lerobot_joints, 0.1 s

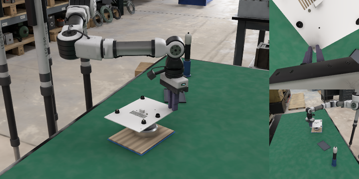R joints 67 78 -89 94 -102 91 150, 749 -183 110, 1 0 -100, -83 55 0, 14. Torso joints 684. Base. Camera 1153 -1236 670, -43 81 -40, 88 47 -1
{"j1.pos": 67.2, "j2.pos": 78.5, "j3.pos": -89.5, "j4.pos": 93.5, "j5.pos": -101.5, "j6.pos": 90.8, "j7.pos": 149.6, "grip.pos": 12, "t1.pos": 684.1, "forward.pos": 0.0, "left.pos": 0.0, "turn_left.pos": 0.0}

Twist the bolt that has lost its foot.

{"j1.pos": 67.3, "j2.pos": 78.5, "j3.pos": -89.4, "j4.pos": 93.6, "j5.pos": -101.5, "j6.pos": 90.7, "j7.pos": 149.4, "grip.pos": 0, "t1.pos": 684.1, "forward.pos": 0.0, "left.pos": 0.0, "turn_left.pos": 0.0}
